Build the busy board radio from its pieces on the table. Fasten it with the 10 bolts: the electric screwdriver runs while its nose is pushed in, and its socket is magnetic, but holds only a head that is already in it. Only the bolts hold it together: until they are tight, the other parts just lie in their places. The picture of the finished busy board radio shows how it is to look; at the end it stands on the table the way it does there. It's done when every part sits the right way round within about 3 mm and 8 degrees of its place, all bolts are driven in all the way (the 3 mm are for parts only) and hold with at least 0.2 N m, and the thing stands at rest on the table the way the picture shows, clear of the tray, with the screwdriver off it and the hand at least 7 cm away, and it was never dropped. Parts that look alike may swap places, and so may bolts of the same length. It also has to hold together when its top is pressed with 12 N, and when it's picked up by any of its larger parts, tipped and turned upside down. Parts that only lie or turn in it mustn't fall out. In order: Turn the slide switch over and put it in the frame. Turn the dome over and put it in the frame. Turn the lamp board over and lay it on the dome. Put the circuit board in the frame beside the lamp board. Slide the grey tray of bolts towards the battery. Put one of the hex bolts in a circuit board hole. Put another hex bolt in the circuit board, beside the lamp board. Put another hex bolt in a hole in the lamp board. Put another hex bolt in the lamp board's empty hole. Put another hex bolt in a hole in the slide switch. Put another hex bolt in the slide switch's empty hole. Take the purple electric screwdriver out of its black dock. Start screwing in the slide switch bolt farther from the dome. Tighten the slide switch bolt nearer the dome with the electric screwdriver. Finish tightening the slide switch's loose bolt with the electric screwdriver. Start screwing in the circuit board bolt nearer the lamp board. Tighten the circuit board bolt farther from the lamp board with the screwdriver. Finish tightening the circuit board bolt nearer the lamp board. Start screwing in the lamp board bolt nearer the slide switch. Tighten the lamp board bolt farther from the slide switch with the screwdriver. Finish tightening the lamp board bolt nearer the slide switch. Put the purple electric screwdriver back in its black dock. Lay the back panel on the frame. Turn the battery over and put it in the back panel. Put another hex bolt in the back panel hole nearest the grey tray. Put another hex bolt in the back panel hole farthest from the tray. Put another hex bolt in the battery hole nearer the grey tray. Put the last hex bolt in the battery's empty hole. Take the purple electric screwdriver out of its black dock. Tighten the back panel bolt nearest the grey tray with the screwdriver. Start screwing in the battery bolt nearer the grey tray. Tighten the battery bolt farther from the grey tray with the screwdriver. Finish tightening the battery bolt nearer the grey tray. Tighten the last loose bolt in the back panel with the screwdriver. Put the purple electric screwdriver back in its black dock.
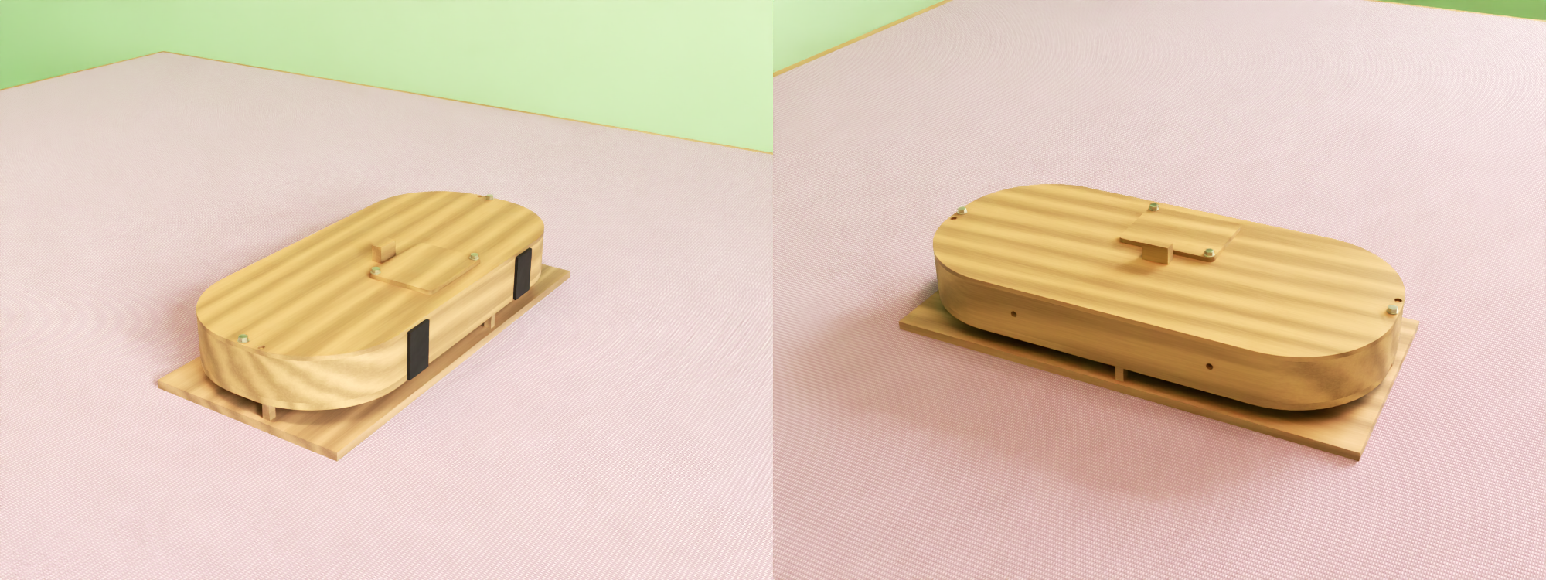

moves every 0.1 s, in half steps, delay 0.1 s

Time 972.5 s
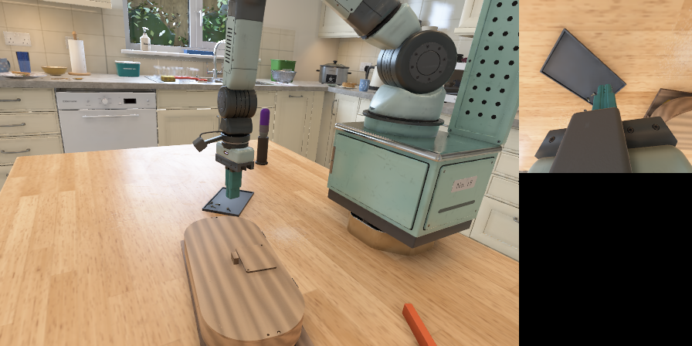C520 R489581431500600500560500420008e504443421

R517488511499566498540
R520498514500572500540
R520502514500574500540
R517502513500568500536
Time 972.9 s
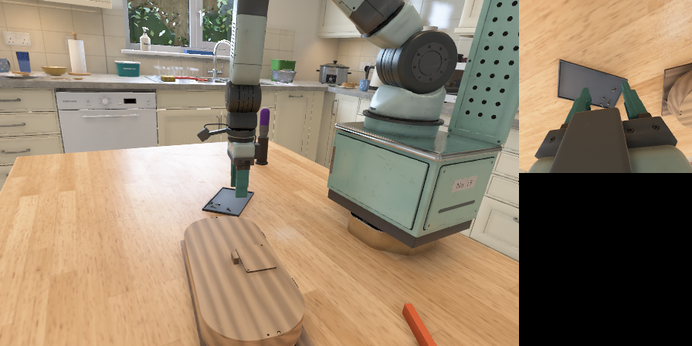C520 R493579433500600500517500402065e505441418

R514502510500558500500
R509502507501544502500
R506500504501530502500
R505500502500516500500
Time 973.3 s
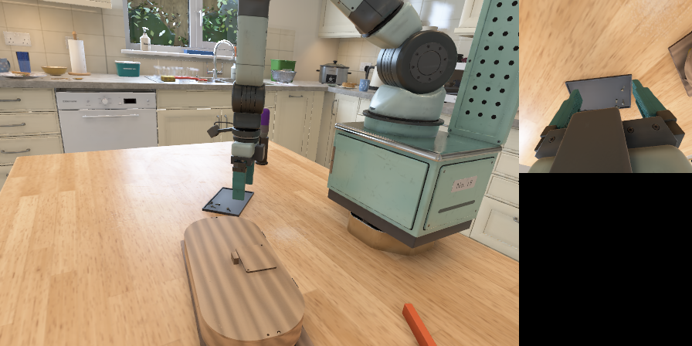C520 R496579435499600500479500402094e505441420

R503500501
hold
hold
hold
